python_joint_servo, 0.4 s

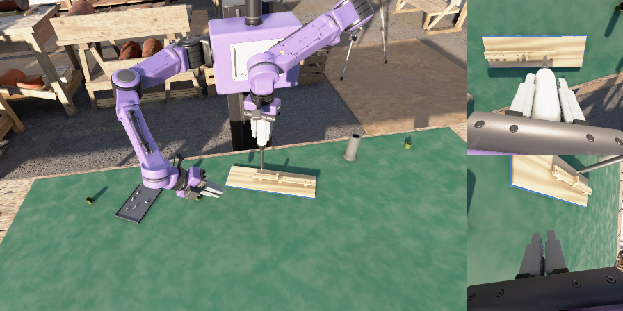R joints 93 51 67 75 -8 -78 22, 556 -206 81, -10 75 -65, 2 66 75, 9. L joints 127 5 63 85 -23 -89 -120, 467 -46 220, 0 0 -100, -51 -86 0, 32. Torso joints 676. Base. Camera 1143 -174 779, -73 4 -68, 11 99 -7
right.servo_j([1.618, 0.893, 1.165, 1.317, -0.138, -1.355, 0.385])
right.gripper.move(0.009)
left.servo_j([2.221, 0.082, 1.101, 1.479, -0.399, -1.553, -2.086])
left.gripper.move(0.032)
torso.move(0.676)
base.move(0.000, 0.000, 0.000)

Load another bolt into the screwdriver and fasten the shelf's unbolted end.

right.servo_j([1.672, 1.048, 1.212, 1.344, -0.420, -1.568, -0.400])
right.gripper.move(0.010)
left.servo_j([2.207, 0.074, 1.081, 1.516, -0.438, -1.490, -2.067])
left.gripper.move(0.022)
torso.move(0.671)
